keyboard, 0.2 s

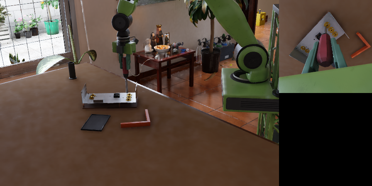R -95 549 1606, 0 100 0, 86 0 -51, 28. Base. Camera 725, -2 39 92, 100 4 0

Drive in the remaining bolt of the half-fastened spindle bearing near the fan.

> f3 x28
